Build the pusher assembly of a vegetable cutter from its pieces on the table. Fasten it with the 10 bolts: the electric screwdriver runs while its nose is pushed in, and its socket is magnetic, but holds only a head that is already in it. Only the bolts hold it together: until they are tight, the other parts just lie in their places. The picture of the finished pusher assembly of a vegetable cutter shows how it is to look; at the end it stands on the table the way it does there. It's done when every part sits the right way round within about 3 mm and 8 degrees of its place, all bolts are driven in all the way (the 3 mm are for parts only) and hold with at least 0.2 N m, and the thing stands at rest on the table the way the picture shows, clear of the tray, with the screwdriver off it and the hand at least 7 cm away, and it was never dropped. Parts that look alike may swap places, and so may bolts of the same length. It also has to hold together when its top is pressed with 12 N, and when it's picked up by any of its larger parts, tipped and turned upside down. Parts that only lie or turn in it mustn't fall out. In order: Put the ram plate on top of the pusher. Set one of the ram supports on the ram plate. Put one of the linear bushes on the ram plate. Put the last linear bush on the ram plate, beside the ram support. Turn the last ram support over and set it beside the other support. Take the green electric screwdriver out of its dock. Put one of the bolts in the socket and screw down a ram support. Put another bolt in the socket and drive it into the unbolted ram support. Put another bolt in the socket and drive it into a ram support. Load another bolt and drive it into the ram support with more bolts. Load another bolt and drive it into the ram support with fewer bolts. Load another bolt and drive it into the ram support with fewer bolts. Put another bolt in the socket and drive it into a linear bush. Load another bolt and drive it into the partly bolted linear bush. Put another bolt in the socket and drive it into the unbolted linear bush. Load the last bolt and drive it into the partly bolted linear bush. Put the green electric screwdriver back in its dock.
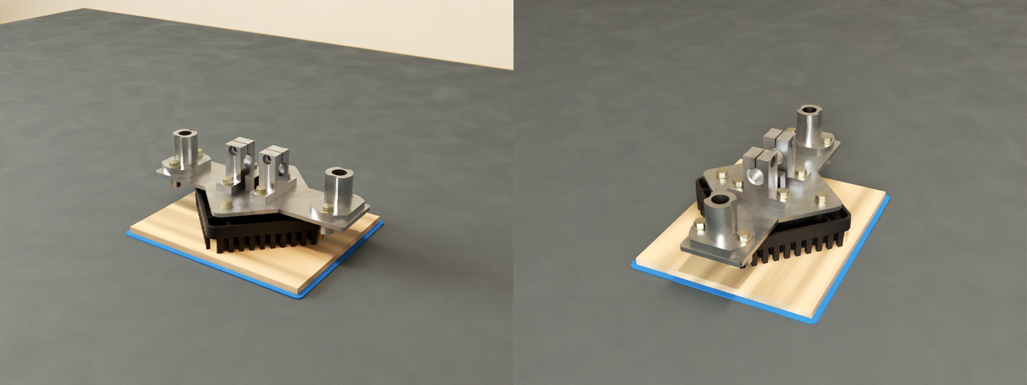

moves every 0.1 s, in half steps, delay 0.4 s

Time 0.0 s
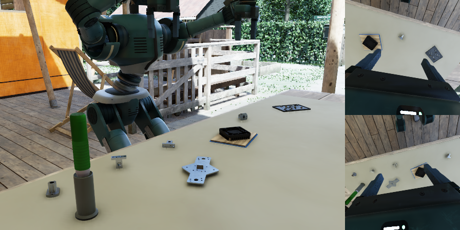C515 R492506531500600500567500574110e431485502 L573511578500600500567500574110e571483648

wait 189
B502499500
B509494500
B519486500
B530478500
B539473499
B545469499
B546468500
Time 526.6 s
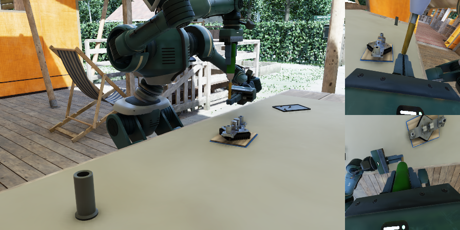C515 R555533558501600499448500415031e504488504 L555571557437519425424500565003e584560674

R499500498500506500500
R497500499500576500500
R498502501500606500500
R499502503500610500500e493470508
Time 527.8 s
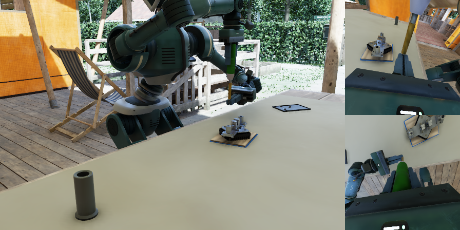C515 R555533558500600499434500425031e504486505 L555571558437519425424500565003e584560674

R501498497500422500500
R501498497500396500500
R503500501500390500500
R500498500499390498500
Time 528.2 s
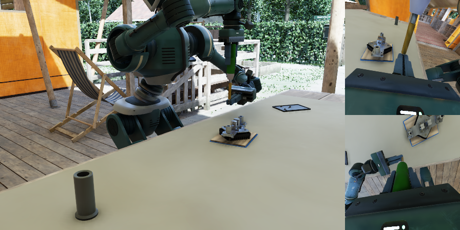C515 R555533558500600499436500423031e504486505 L555571557437519425424500565003e584560674

R499498498499392498500
R500500496500392500500e495500496
R500502496500396500500
R501500497500462500500
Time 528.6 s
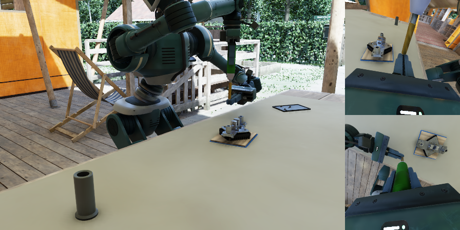C515 R555533558500600500504500400031e505491504 L555571557437519425424500565003e584560674

R500500500500548500500e495484503
R501500502500596500500
R499500503500608500500
R499500503500610500500
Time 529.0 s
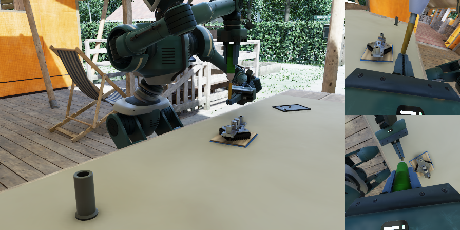C515 R555533557501600500570500429031e505493503 L555571558437519425424500565003e584560674

R499500503499610498500
R499500503499610498500
R501500502500606500500
R501500502500574500500
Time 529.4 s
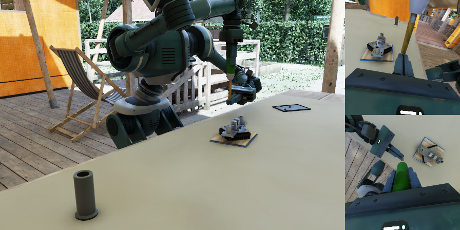C515 R555533558500600500510500401031e504489504 L555571557437519425424500565003e584560674

hold
R501500502500506500500
hold
hold
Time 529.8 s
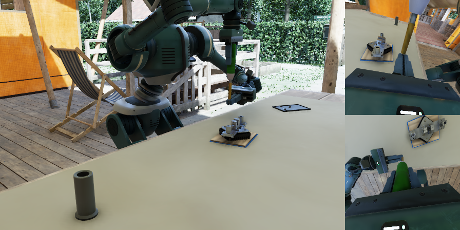C515 R555533558500600499438500422031e502483505 L555571557437519425424500565003e584560674

hold
R498498501
R497494499
R498488496
R497486495
R497486490
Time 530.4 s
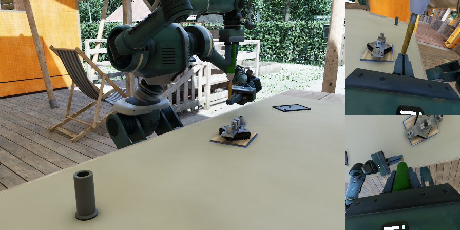C515 R556533558500600499433499426031e502483506 L555571557437519425424500565003e584560674

R495490487
R492492484
R490496485
R494498488
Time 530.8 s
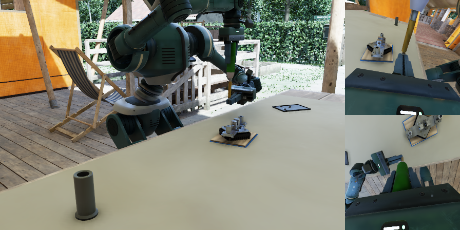C515 R555531558500600499433499426031e502482506 L555571557437519425424500565003e584560674

R498500492
hold
hold
hold
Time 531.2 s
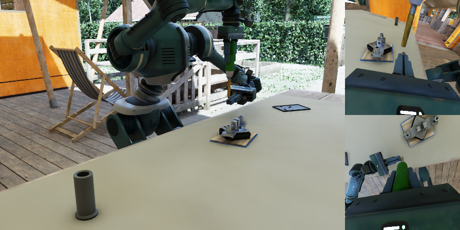C515 R554530555500600499433500426031e499482504 L555571557437519425424500565003e584560674

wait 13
R500498504
R504500512
R507502519
R511504521
R509506518
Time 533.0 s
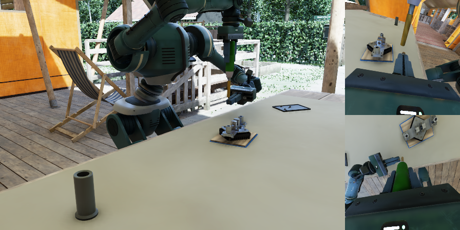C515 R553530554500600499433499426031e499482503 L555571557437519425424500565003e584560674

R505506511
R503506505
R501506502
R498504501
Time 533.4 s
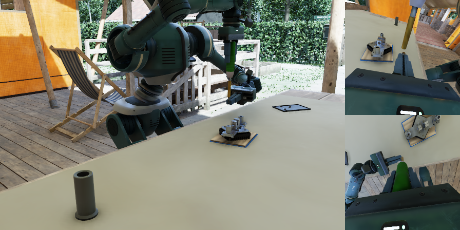C515 R555531557500600499433499426031e501482505 L555571557437519425424500565003e584560674

R498502501
R499502498500476500500
R499502498500434500500
R499502498500402500500
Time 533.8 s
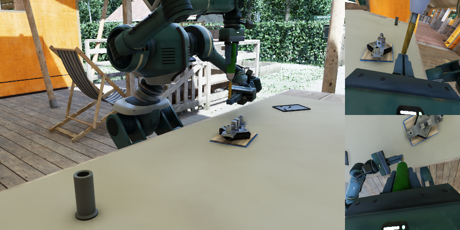C515 R556533559500600499433499426031e502483506 L555571557437519425424500565003e584560674

R499502498500392500500
R500502500500390500500e506522495 L500496500498500501500
R500502500500390500500
R497502499500438500500
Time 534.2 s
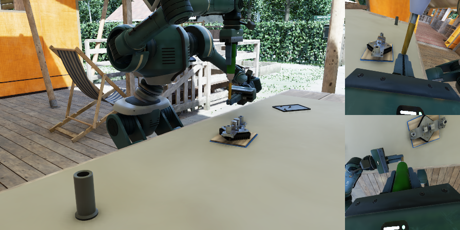C515 R555533558500600500451500413031e503484505 L555571557437519425424500565003e584560674

R497502499500524500500
R499504498500586500500
R501504502498608501500
R501504502498612501500
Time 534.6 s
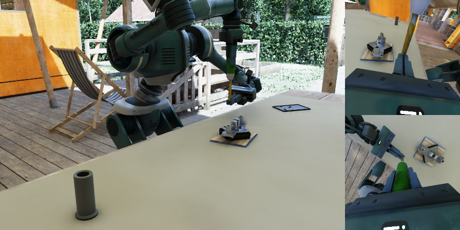C515 R555533558501600500528500404031e504490504 L555571557437519425424500565003e584560674

R501504502500612500500
R501506502500588500500
R501504502500546500500
hold
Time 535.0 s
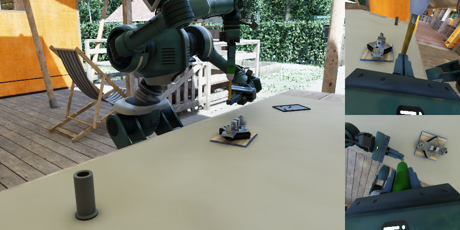C515 R555533558501600500487500401031e503487504 L555571557437519425424500565002e584560674

hold
hold
R500504500502496499500
R499502498502460499500
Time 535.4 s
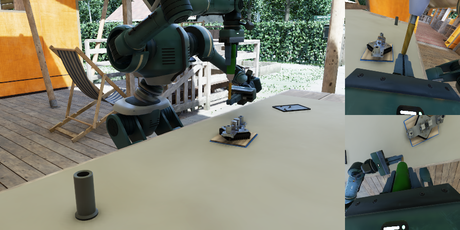C515 R555533558500600499434499425031e502483506 L555571557437519425424500565002e584560674

R501500497500420500500
R500502500500396500500
R499504503500390500500
R498502501500390500500
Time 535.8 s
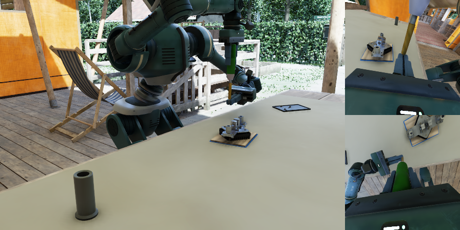C515 R555533558500600499437500422031e502483506 L555571557437519425424500565002e584560674

R497502499500390500500
R498504496500390500500
R500504496500400500500
R501502497498472501500e502500499
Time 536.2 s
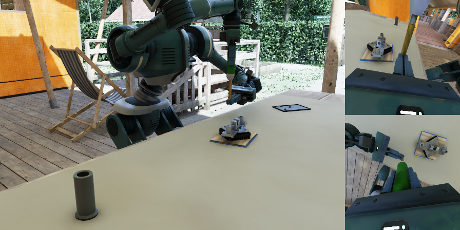C515 R555533558501600500506500400031e504488504 L555571557437519425424500565002e584560674

R501502502498554501500
R500502504498600501500 L498498501
R500504504500610500500
R499502503501610497500
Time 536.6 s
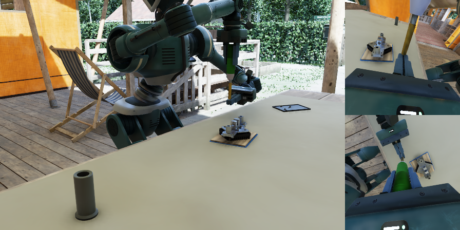C515 R555533558501600501570500429031e505494503 L555571557437519425424500565002e584560674

R499502503501608497500
R501502502500608500500
R502504504500604500500
R501504502500570500500
